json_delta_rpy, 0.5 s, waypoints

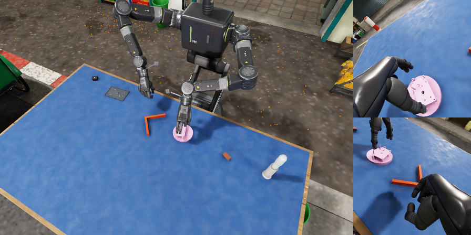R 467 -145 93, -12 32 -94, 94 34 0, 5, tips 18 32 106, 18 62 108, 6 43 74, -10 40 66, -21 39 59. L 588 110 95, 4 -5 -100, -95 -32 -2, 91, tips 15 6 124, 23 -100 125, 6 -99 125, -10 -40 66, -22 -39 60. Base. Camera 1173 404 1065, -52 -28 -81, -46 89 -1

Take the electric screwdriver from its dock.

{"right": {"position": {"x": -0.3, "y": -1.4, "z": -0.1}, "grip": 0.06, "thumb": {"thumb_x": 0.0, "thumb_y": -0.1, "thumb_z": 0.0}, "index": {"index_x": 0.0, "index_y": -0.2, "index_z": -0.1}, "middle": {"middle_x": -0.1, "middle_y": 0.2, "middle_z": -0.6}, "ring": {"ring_x": 0.0, "ring_y": 0.1, "ring_z": 0.0}, "little": {"little_x": 0.1, "little_y": 0.0, "little_z": 0.0}}, "left": {"position": {"x": -0.3, "y": -1.4, "z": 0.3}, "rotation": {"roll": 0.2, "pitch": -0.5, "yaw": 0.0}, "thumb": {"thumb_x": 0.2, "thumb_y": -0.9, "thumb_z": 0.1}, "index": {"index_x": -0.1, "index_y": 0.9, "index_z": 0.0}, "middle": {"middle_x": 0.0, "middle_y": -0.2, "middle_z": 0.0}, "ring": {"ring_x": 0.0, "ring_y": 0.2, "ring_z": -0.4}, "little": {"little_x": 0.0, "little_y": 0.0, "little_z": 0.1}}, "base": {"forward": 4.6, "left": 33.0, "turn_left": -0.1}}
